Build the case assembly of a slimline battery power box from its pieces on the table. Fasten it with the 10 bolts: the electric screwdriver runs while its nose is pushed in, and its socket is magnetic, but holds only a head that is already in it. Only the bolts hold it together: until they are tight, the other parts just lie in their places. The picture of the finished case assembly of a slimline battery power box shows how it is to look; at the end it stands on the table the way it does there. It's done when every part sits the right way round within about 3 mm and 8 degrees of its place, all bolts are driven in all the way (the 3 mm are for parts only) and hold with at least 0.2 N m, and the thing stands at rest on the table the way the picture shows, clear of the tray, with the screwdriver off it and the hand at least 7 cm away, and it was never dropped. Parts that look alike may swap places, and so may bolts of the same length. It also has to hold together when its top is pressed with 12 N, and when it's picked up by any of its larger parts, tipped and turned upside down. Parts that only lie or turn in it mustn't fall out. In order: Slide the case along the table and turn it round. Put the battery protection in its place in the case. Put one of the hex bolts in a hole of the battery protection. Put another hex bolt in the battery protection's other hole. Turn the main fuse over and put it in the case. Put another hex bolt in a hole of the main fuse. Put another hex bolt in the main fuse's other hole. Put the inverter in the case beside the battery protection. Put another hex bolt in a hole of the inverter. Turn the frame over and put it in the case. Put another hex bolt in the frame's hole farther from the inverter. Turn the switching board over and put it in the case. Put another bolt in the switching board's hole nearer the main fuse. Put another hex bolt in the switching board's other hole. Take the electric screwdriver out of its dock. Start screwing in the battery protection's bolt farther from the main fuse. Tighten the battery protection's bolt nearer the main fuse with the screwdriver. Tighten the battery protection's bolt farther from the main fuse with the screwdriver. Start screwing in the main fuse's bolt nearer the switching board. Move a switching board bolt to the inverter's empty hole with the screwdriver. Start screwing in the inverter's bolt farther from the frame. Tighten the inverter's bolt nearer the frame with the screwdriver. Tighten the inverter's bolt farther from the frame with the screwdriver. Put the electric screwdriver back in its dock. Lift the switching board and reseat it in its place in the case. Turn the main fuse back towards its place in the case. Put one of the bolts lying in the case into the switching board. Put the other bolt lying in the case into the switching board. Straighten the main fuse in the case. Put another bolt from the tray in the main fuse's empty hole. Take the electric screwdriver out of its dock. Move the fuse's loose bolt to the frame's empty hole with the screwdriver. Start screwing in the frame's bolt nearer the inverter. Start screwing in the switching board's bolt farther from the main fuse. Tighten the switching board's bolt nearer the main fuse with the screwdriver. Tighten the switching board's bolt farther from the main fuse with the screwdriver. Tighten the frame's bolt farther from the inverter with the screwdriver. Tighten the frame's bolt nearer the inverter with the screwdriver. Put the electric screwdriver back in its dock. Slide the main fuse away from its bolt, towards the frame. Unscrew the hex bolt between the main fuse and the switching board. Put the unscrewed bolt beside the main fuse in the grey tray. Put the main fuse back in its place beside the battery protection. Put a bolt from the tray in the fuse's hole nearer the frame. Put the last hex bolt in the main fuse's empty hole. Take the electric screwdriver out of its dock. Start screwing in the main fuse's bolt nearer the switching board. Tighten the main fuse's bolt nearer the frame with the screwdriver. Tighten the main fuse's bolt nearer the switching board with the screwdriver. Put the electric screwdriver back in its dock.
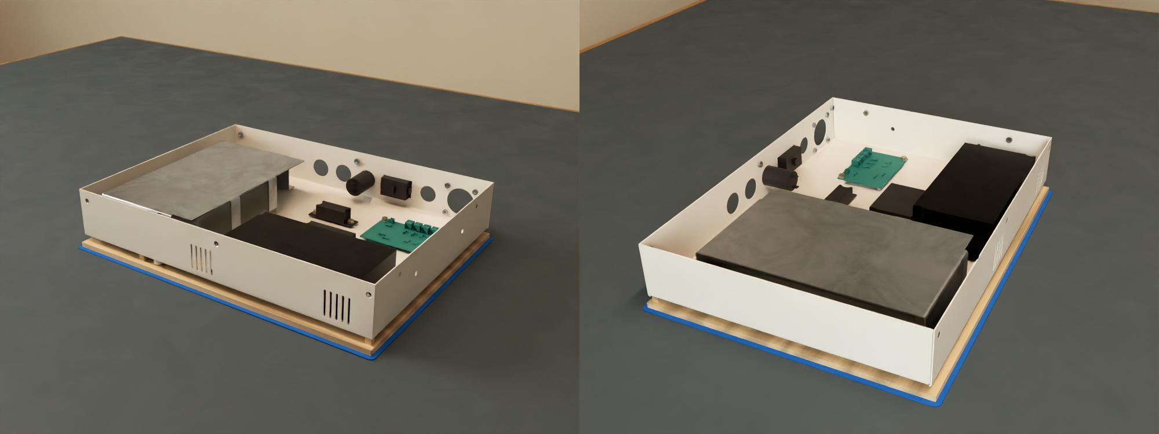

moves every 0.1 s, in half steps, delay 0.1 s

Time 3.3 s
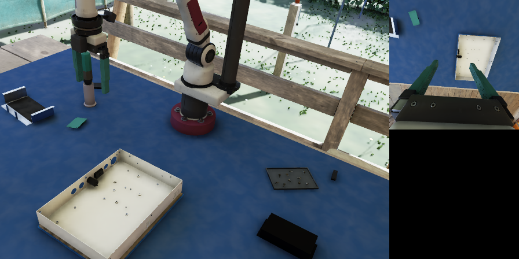C536 R446619454500600501584500446080

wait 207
R501506491
R504518474
R511530454
R520542438500498500500
R528550431500498500484
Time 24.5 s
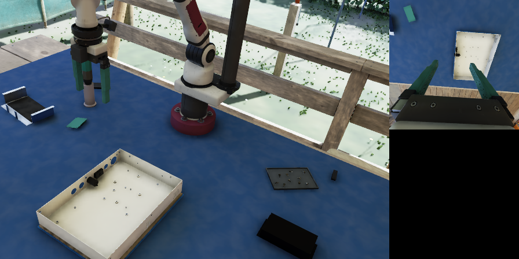C536 R448624447500600501584501446080

R533556427
R539560427499498502462
R543560427
R546562430497498500476
R549562432
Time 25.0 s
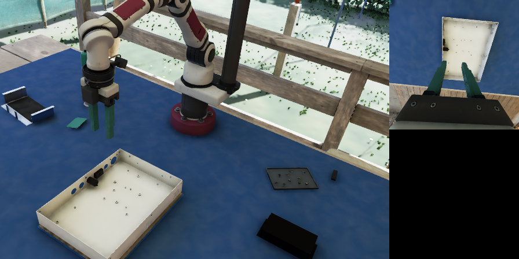C536 R458639428499600502585502448031

R553562437
R555562441
R559562446
R562562449
R564562453497498498500
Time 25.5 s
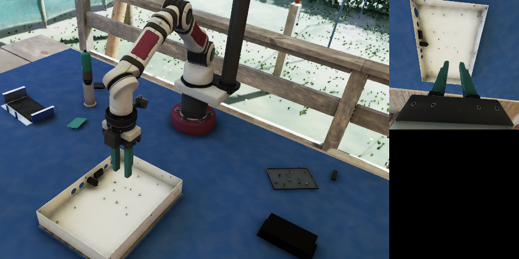C536 R473656412499600502585502448026

R562560459
R557556465
R551548470
R538540478
R520532490
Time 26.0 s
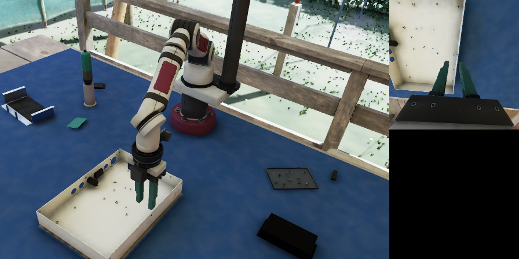C536 R488671402500600501586501449026

R508522496
hold
hold
hold
hold
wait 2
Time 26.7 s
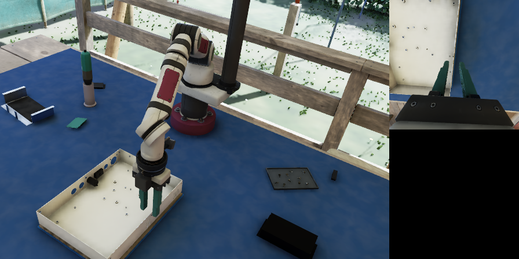C536 R490675401500600500586500449026

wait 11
R500506500
R499524504500502500500
R501540508
R501546506
R502544501
R500538500
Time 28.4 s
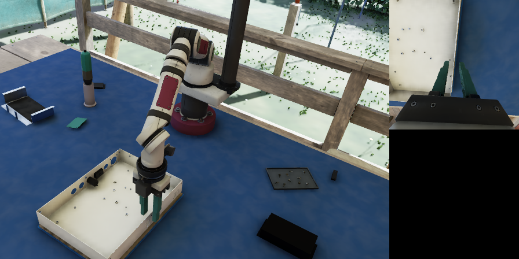C536 R490682402500600501585500448026

R500528500
R500514500
hold
hold
R498500499498500499474
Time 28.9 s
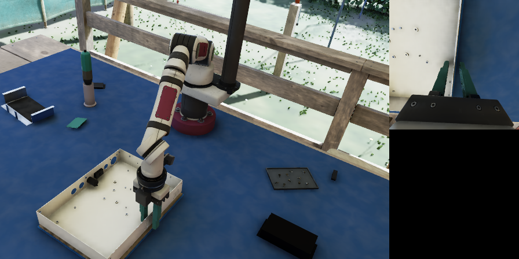C536 R490688403500600501586500448026

hold
R500500500
hold
hold
hold
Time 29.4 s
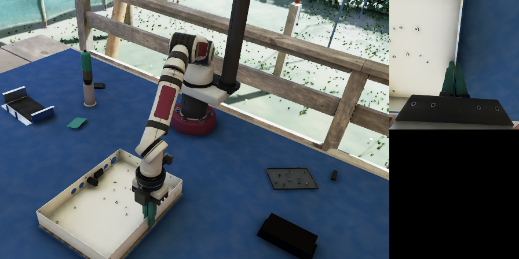C536 R490688403501600500586499448002

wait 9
R505500504
R508500513
R512500524500498500500
R520500534502496501500
R523502539503494500500
R527502542503494500500
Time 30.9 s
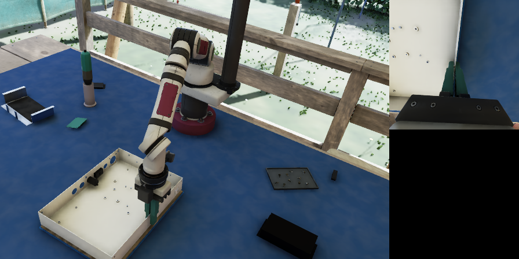C536 R491688405500600498588500452003

R529502546504492498500
R530502547506490499500
R532502548507490497500
R535502550507490497500
R535500550507490497500
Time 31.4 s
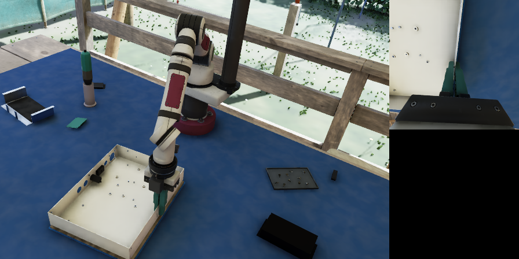C536 R496688413500600497593499463003

R535500550507490497500
R538500550506490499500
R541502552506492499500
R543502553507490497500
R542502555507488497500
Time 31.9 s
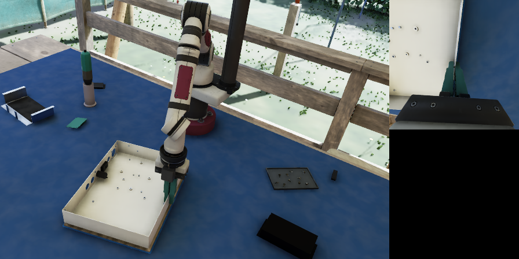C536 R502688424500600497596499473003

R535500547506486499500
R524500535506484499500
R516500529506480499500
R510500534506480499500
R506500539506478499500
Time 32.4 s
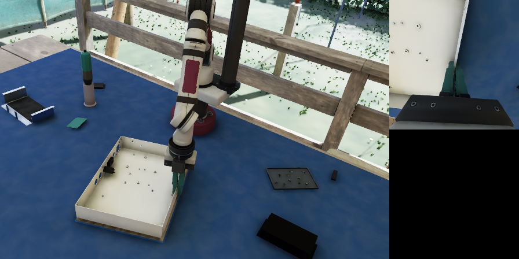C536 R507688432500600498599500488003

R505500541504478501500
R502500541504478501500
R502500541504478501500
R499500542504478501500
R498500540507478500500
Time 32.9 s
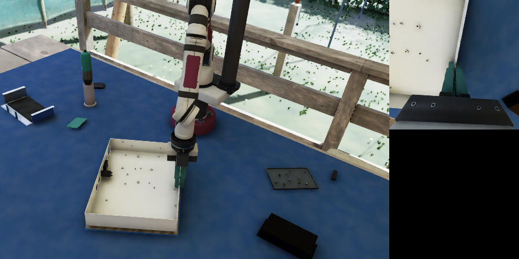C536 R508688439501600498600499508003

R496502539507478500500
R495502538504478501500
R495502538504478501500
R493502537504476501500
R492502539504478501500
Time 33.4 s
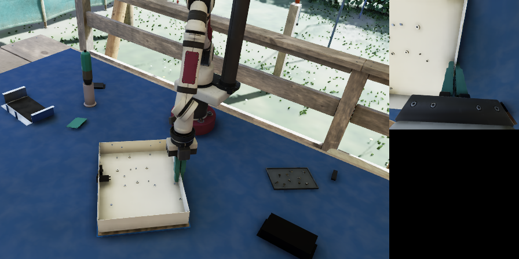C536 R507688445501600499596499527003

R491502540504478501500
R489502539506478502500
R487502538506478502500
R489502536504478501500
R487502535503478502500
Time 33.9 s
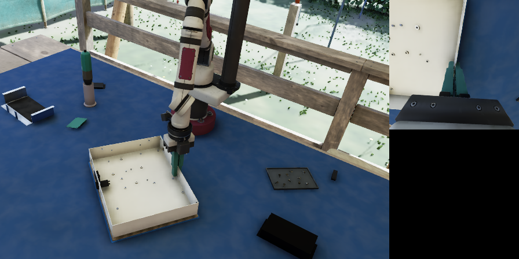C536 R505688451501600499589499546003

R484502535503478502500
R483502534503478502500
R483502534503478502500
R481502533503478502500
R480502535503478502500
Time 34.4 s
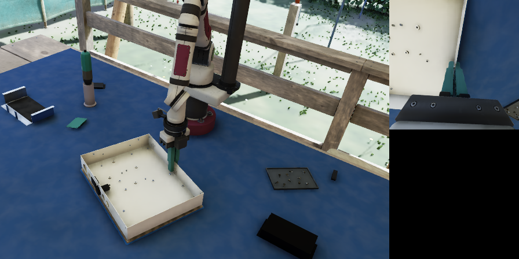C536 R502688457501600499578500563003

R476500532503478502500
R475500531503478502500
R473500530503478502500
R473500530503478502500
R473500527503478502500
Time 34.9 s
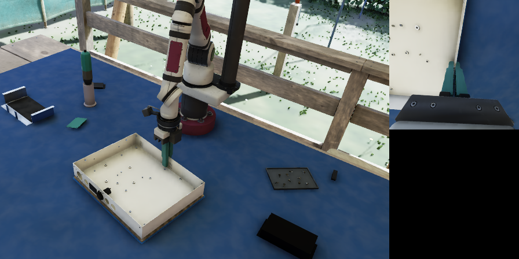C536 R497688462501600500564499577003

R473500527503478502500
R471500526503478502500
R470500525503476502500
R468498524502476501500
R468498521502478501500
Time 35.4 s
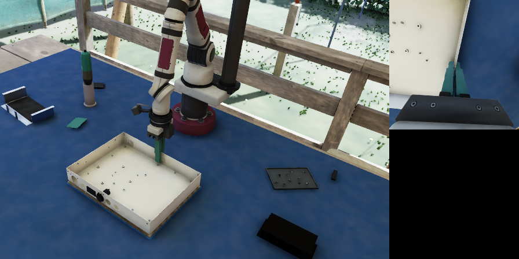C536 R490688466501600500547499588003

R469500519502478501500
R467498518502476501500
R467498515502476501500
R466498513502476501500
R465498511502476501500
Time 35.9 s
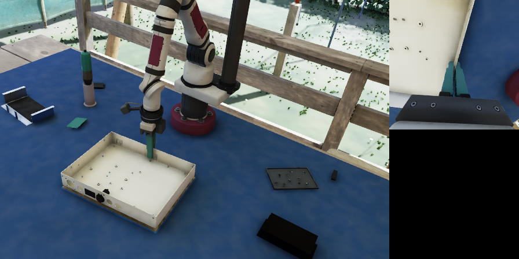C536 R483688470501600501529499596003

R464498509502476501500
R464498506502476501500
R465496504502476501500
R468496499502480501500
R477496498500486503500
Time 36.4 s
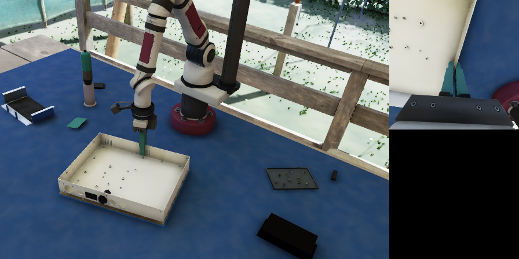C536 R476688473501600501510499599004

hold
hold
R489496495
hold
hold
hold
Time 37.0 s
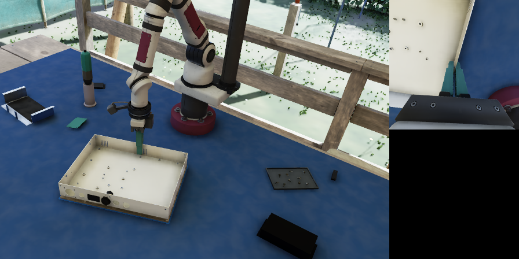C536 R474688474500600501505499600003

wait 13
R494498495
R497500500502498501519
R499500502
hold
hold
hold
hold
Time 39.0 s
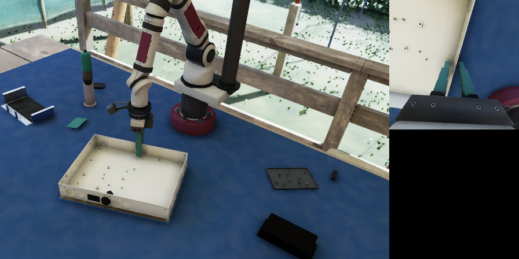C536 R474688474500600502505498600022

hold
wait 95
R500484500
R502464501
R502452501
R503448502
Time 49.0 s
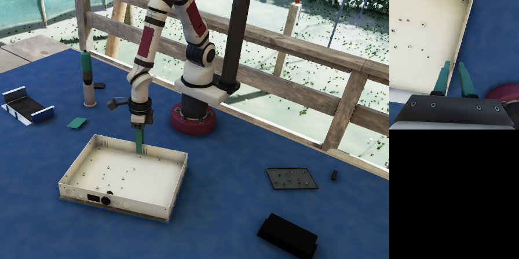C536 R474683474500600501505499600022

R509440511500498500500
R515432521500498500510
R519428529
R523428534503498500529
R525432538
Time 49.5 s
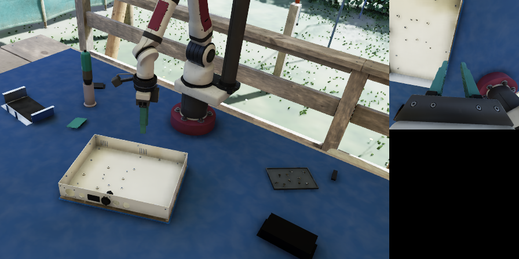C536 R478665479499600501504499600039

R528436540504500498525
R531442542
R534444545
R535448547501502498500
R534454549501504498500
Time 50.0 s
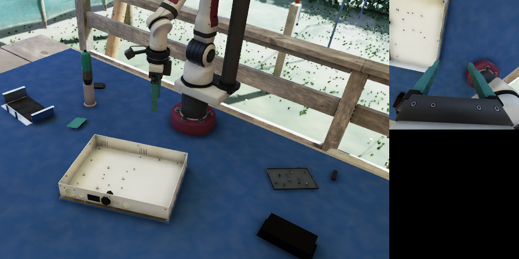C536 R486649490498600501504499600072

R520458551501512498500
R502462551501524498500
R479474542502532497500
R455486531504536498500
R441494526503538500500
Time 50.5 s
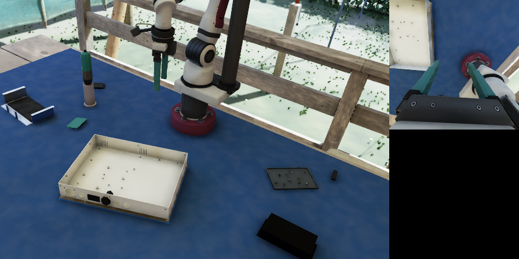C536 R486639502500600500523500597072

R437500529503538500500
R439502530502534501500
R459500522503522502500
R483500510
hold
